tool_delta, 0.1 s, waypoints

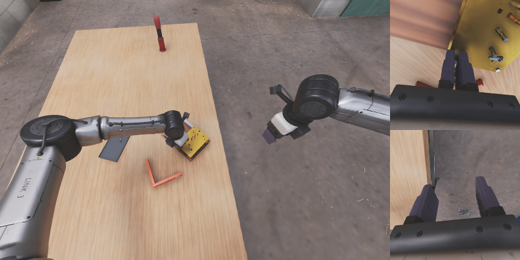R 261 433 217, 0 100 0, 90 0 43, 60. L -79 646 275, 0 100 0, 82 0 -58, 6. Base. Head 2 62. Camera 704, 0 88 47, 100 0 0

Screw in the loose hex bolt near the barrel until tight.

R500500499500500500500 L500500500500500505506 B500500500 E499500
